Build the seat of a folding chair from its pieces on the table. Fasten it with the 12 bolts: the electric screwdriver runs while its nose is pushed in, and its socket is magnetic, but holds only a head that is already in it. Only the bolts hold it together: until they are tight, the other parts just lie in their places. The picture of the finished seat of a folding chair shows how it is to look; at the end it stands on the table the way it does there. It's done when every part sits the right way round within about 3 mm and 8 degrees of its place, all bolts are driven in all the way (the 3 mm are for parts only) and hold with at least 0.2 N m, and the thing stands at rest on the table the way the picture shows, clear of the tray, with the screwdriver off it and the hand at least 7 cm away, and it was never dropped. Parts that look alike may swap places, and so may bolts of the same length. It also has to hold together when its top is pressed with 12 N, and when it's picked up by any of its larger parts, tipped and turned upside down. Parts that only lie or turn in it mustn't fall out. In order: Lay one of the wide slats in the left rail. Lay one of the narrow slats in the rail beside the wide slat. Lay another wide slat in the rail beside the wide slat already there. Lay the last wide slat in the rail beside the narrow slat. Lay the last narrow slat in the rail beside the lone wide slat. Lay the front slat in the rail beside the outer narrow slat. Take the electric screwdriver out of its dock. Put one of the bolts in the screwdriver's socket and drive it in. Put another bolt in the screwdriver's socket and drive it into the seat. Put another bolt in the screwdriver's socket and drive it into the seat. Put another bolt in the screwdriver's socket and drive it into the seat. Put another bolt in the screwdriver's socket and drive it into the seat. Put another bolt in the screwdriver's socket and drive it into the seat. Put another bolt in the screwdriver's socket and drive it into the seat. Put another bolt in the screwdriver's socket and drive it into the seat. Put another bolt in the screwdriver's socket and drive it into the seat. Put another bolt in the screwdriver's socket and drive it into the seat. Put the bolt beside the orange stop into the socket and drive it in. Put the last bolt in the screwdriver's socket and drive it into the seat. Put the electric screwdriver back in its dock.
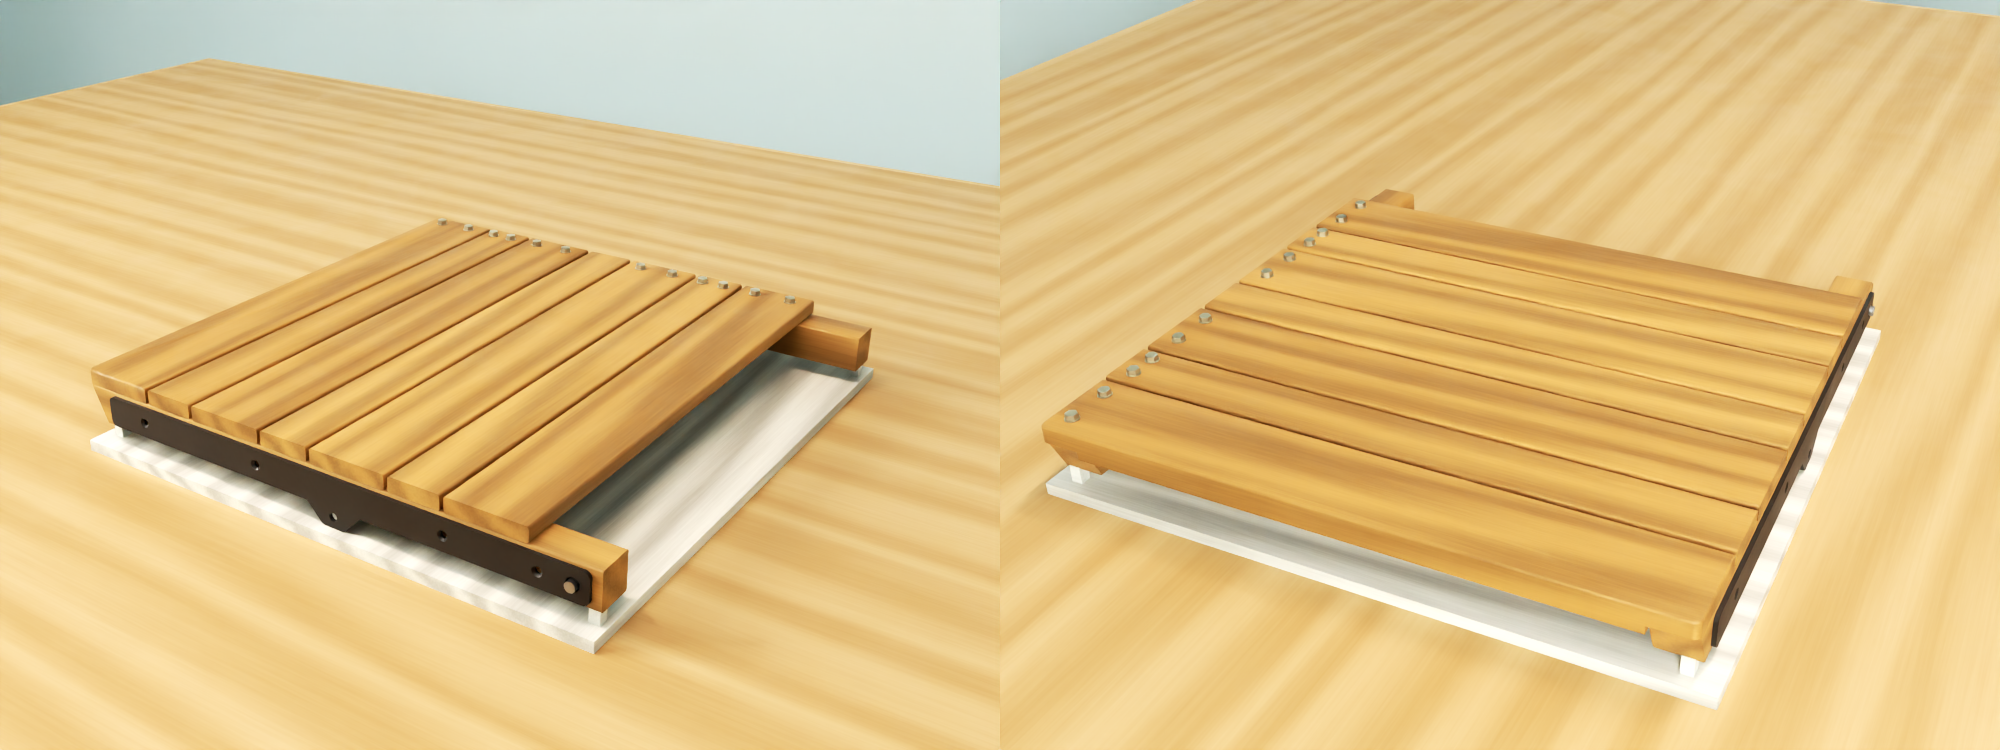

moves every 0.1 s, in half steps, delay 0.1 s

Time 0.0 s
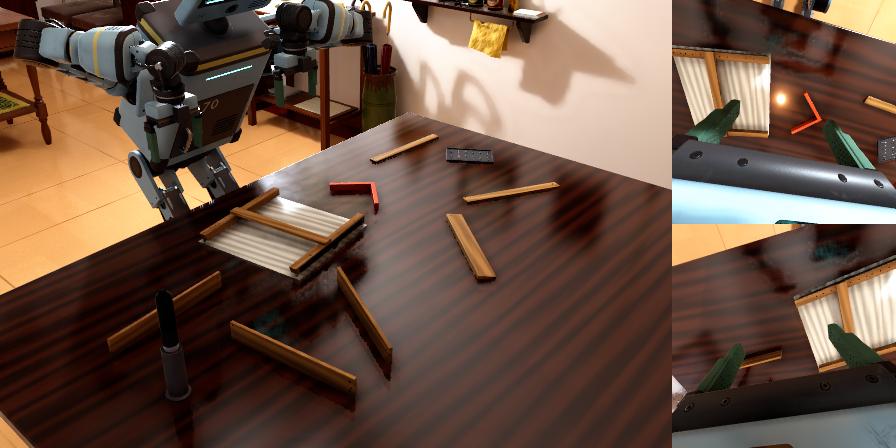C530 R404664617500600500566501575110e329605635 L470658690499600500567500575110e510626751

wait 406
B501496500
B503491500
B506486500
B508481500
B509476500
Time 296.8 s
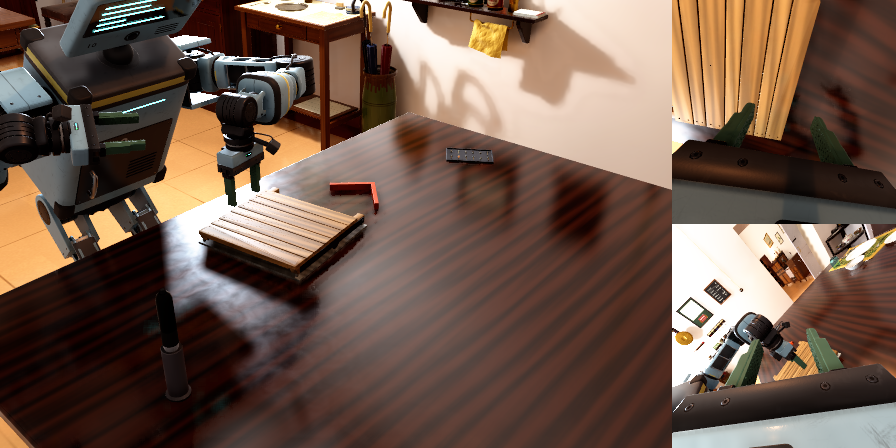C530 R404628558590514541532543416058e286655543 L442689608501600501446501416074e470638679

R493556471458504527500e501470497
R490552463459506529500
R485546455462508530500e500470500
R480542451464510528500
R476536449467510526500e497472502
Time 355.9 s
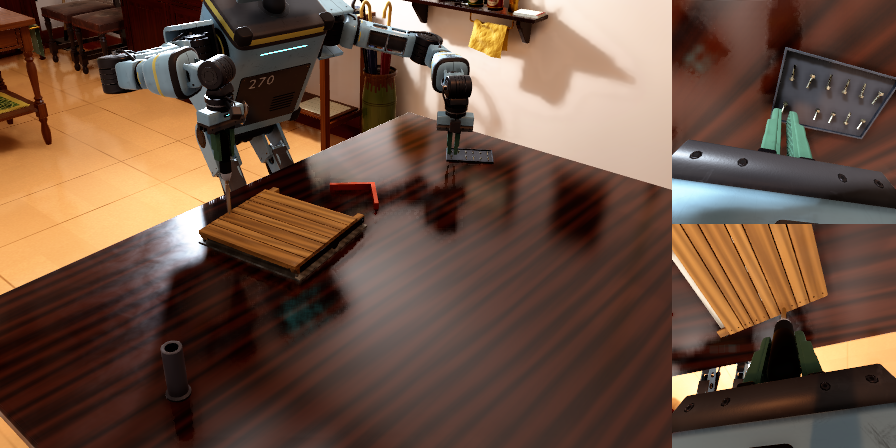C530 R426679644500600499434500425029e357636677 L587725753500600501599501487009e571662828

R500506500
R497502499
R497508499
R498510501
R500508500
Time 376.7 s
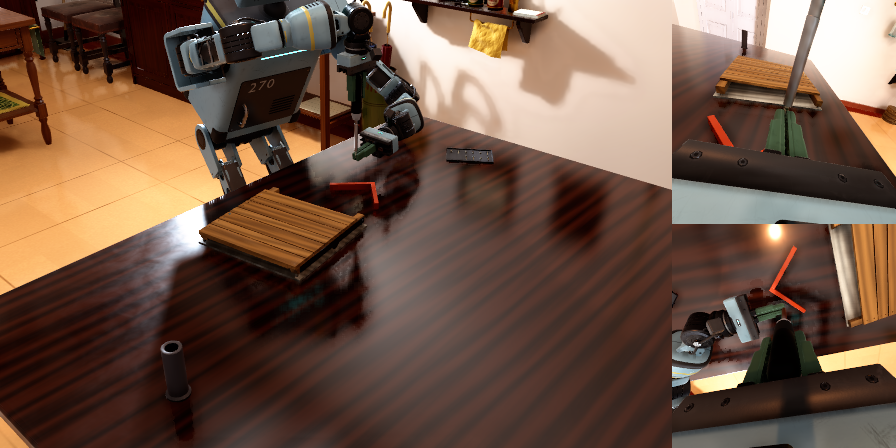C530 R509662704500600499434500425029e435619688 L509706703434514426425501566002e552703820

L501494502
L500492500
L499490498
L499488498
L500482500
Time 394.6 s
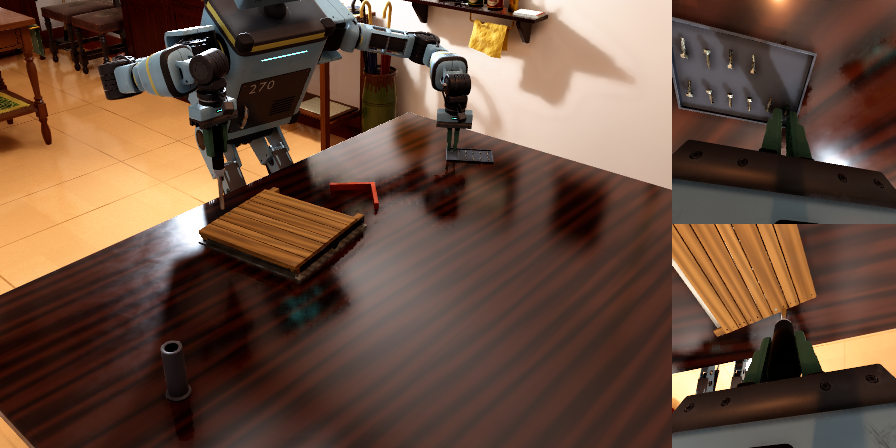C530 R422674640500600499434500425029e358639676 L590729768501600499401501515008e571666842

L500506500
L500504500
L500504500
R501498502
hold
hold
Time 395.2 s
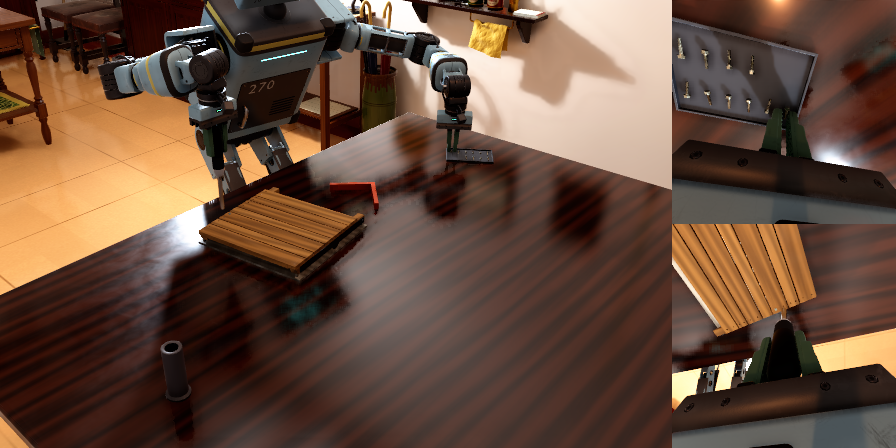C530 R422674640500600499434500425029e358639676 L590730768501600499401501515008e571666842

hold
hold
L500504500500500500497
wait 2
L501504502500500500497
hold
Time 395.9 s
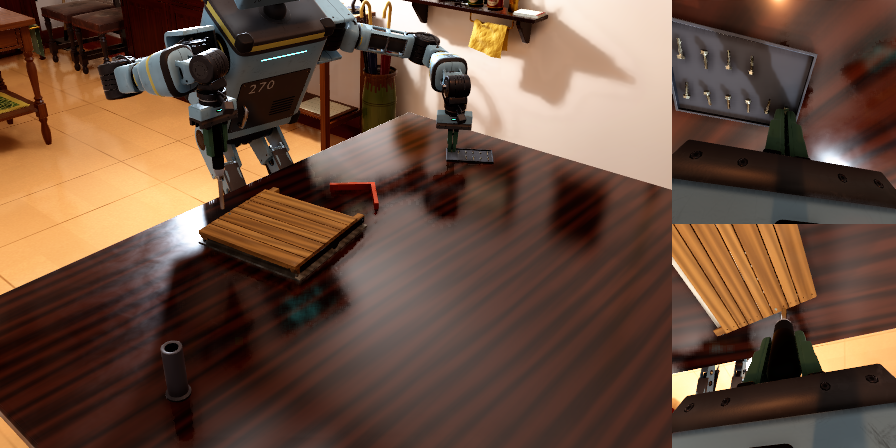C530 R422674640500600499434500425029e358639676 L589730768501600499401501515002e571666842

hold
L501504502500500500504
hold
hold
hold
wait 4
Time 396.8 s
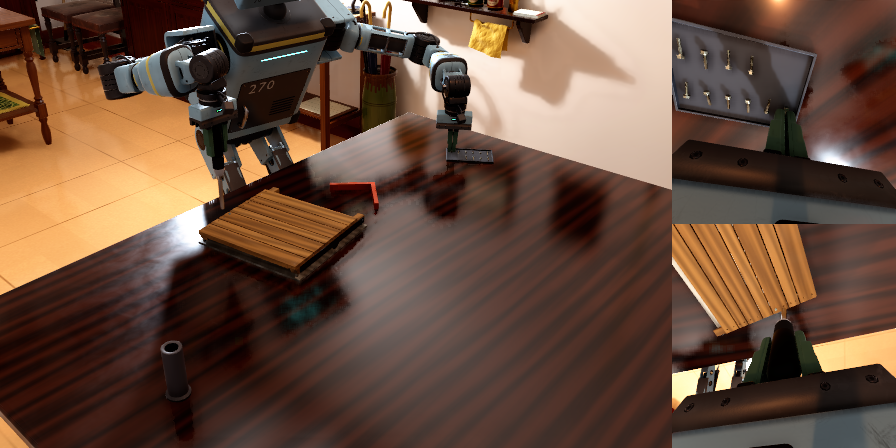C530 R422674640500600499434500425029e358639676 L589730768501600499401501515002e571666842

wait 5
R500496500 L501502502
R500490500 L501496502
R500482500 L500484500
R501472502 L495470496497500502500
R508468505 L482464488493504507500
R519468511 L470464479488508510500
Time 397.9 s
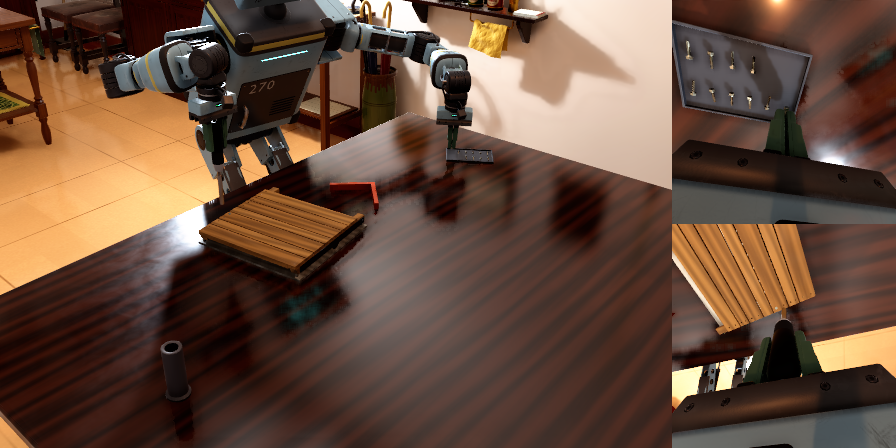C530 R422670640500600499433500425029e359638676 L589725767499600498401500515002e571665843

R537472524 L455468465481510515500
R551476538 L441474453474514522500
R562480548 L428480444469516525500
R568484553 L421480441464516526500
R568486553e542482492 L423480440463516524500
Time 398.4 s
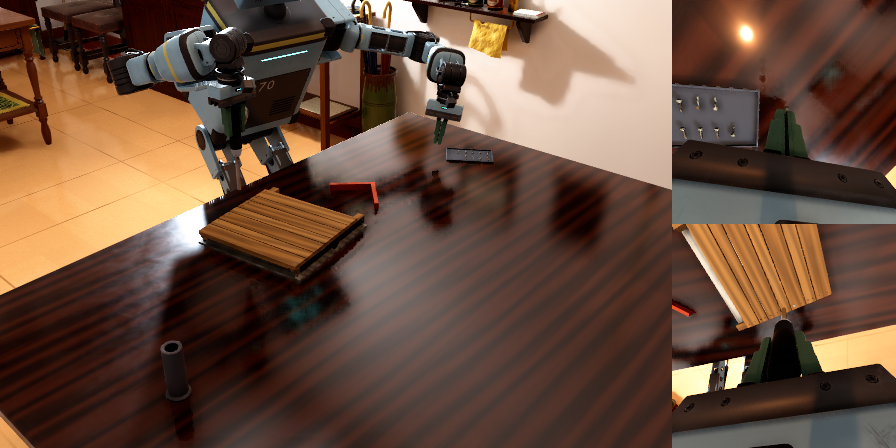C530 R435664649500600499434499425029e366635674 L573718755481595477405488529002e571665843

R564488551 L425480439463516524500
R562488548e541470497 L427484440463516524500
R561492546 L431488442464514521500
R565492548e549476499 L432488444463512520500
R570496552 L427488443460512519500e493534490
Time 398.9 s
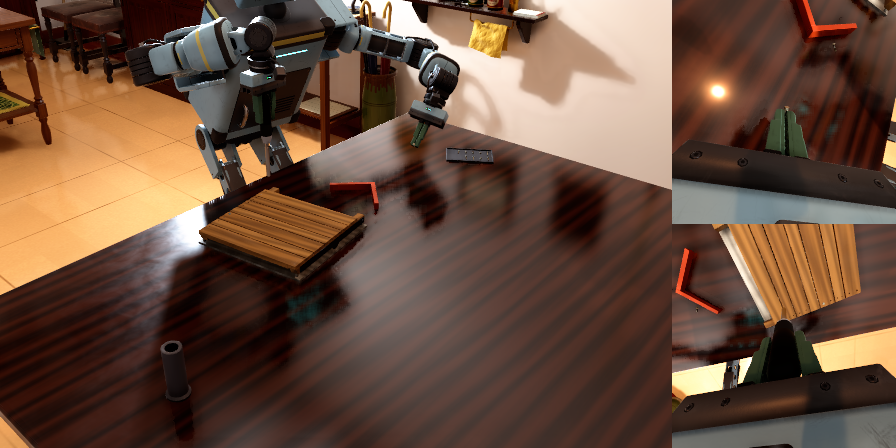C530 R452661663500600499434499425029e378629673 L554713739457576452414482547002e569671842

R573494553 L427486443458510520500
R573494553 L427486443458510520500
R569496551 L426488445457510518500
R568496549 L426488445456508517500
R564496547e561484510 L426486445458506516500
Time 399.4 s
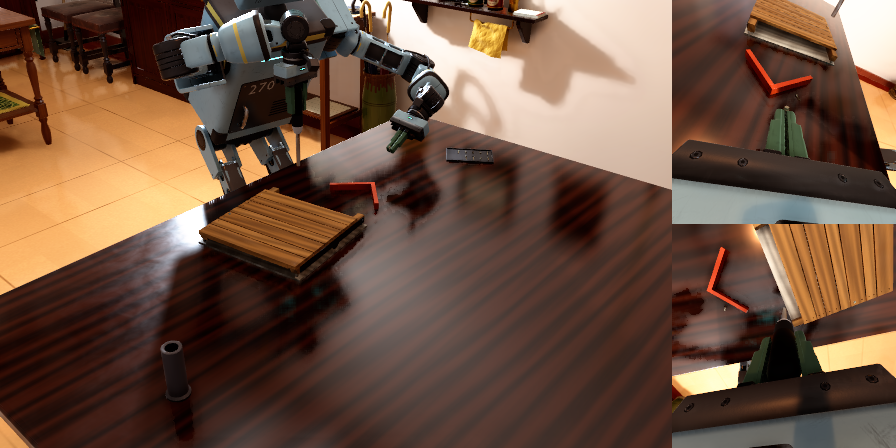C530 R472660677500600499434499425029e396625673 L534710723441544433422489562002e566683838

R563496545 L428486444460504516500
R566496546 L433490445468504514500
R572498551 L444496451477502508500
R573496553 L457492459484500505500
R570496552 L463496469492500503500
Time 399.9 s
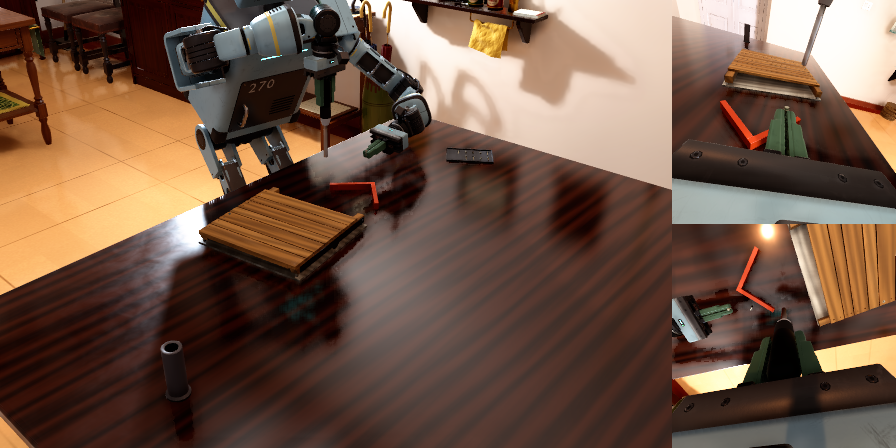C530 R492660692500600499434500425029e418621679 L515707708434515426425500566002e554701825

R563496550 L474498479
R557498547 L484498487
R548502540 L492500495
R537506531
R525506520
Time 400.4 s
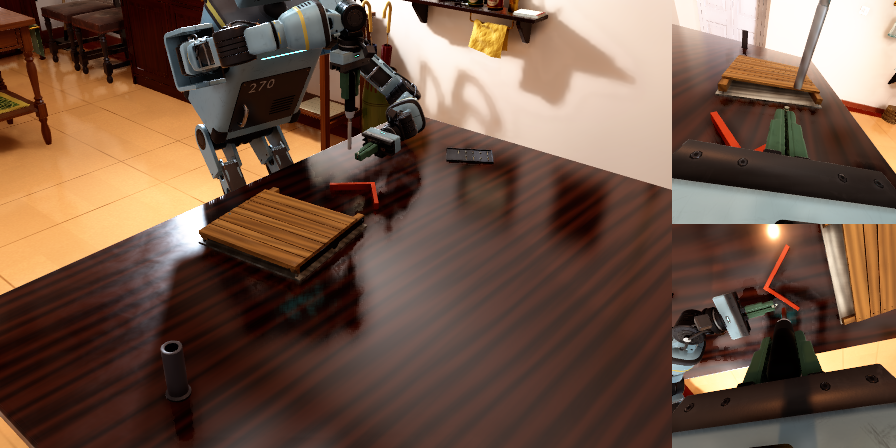C530 R507660703500600499434499425029e433621686 L511707704434514426425501566002e553702822

R513506508
R504504502
hold
hold
L500500500
hold
R500498500
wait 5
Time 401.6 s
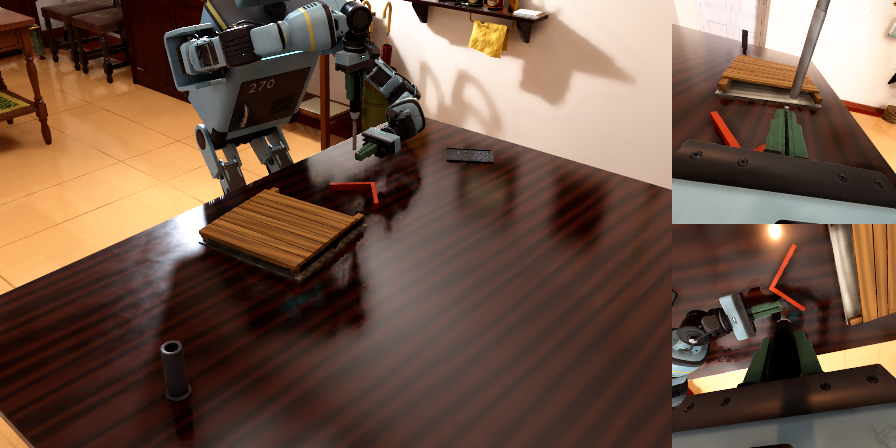C530 R508661705500600499434500425029e435621687 L511707704434514426425501566002e553702822

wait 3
L497500499
hold
L494498499
L493496497
L493496497
L493496497
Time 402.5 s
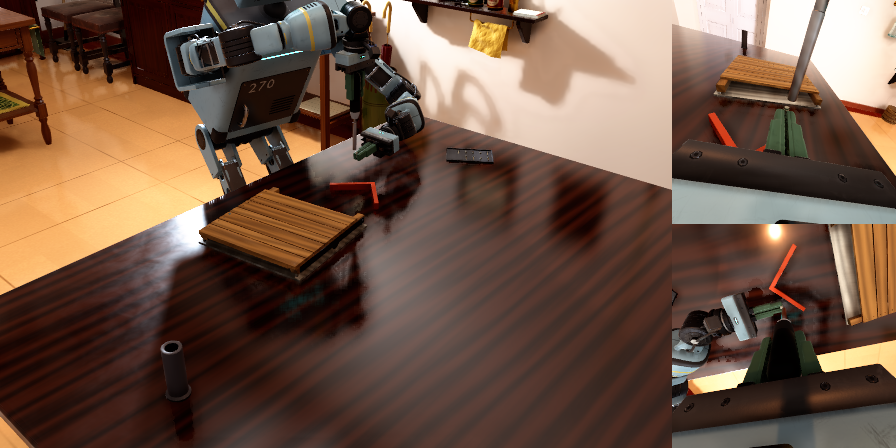C530 R508661705500600499434500425029e435621687 L510706704434514426425501566002e553702821

L493494497
L493492497
L494492499
L497494499
L500496500
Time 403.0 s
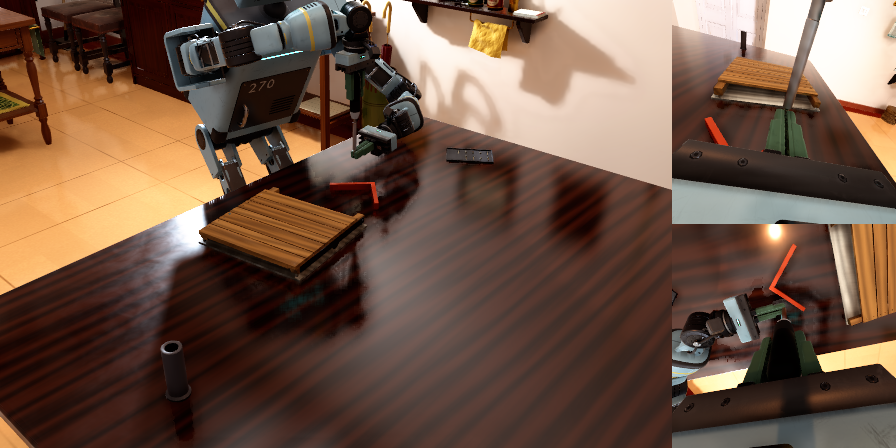C530 R508661705500600499434500425029e435621687 L508705703434514426425501566002e553701820

L501496502
L501494502
L501492502
L498488501
L498484501
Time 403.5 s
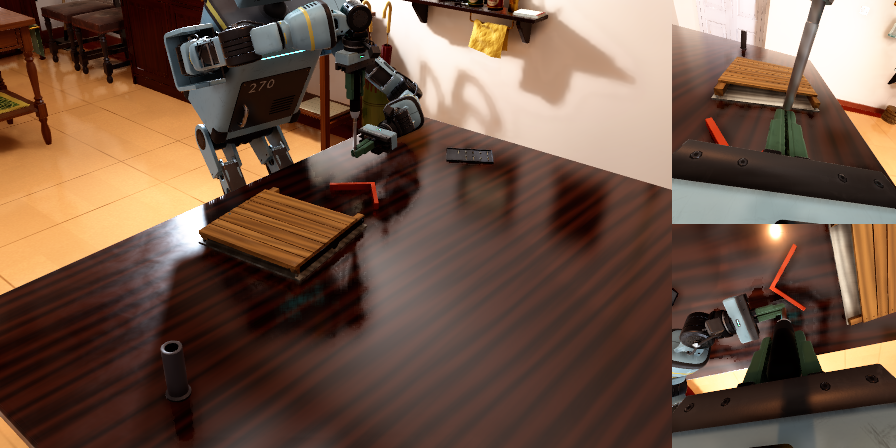C530 R508661705501600500434500425029e435621687 L508704704434515426425500566002e554700821

L499482503
hold
hold
hold
L499496498
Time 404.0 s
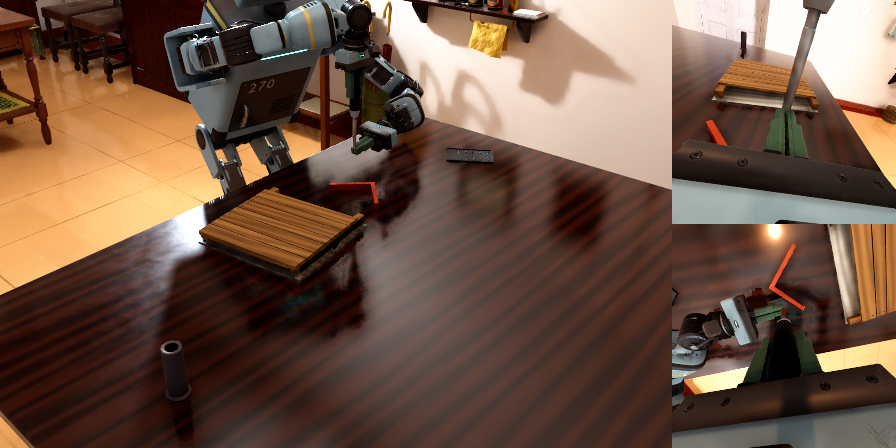C530 R508660705500600499434500425029e435621688 L508702704434514426425501566002e555699821

L499500498
L501502497
L500500500
L500498500
hold
hold
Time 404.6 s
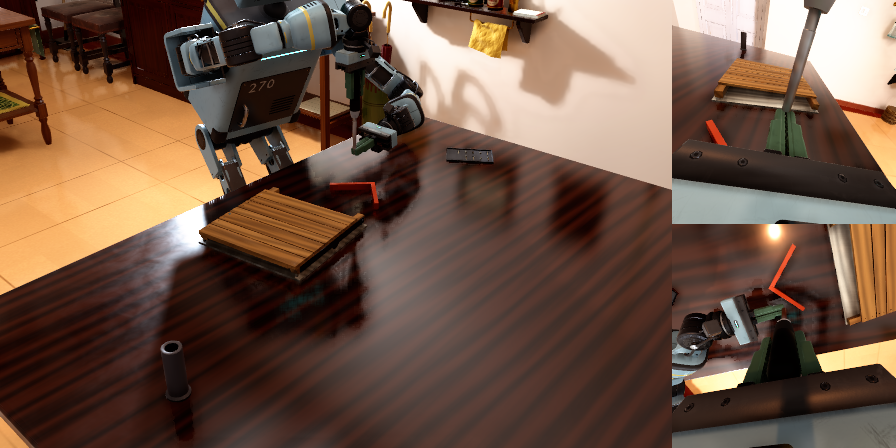C530 R508661705500600499434499425029e435621688 L508702704434514426425501566001e554700821

hold
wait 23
L500498500498500501514
L500498500498500501508
hold
hold
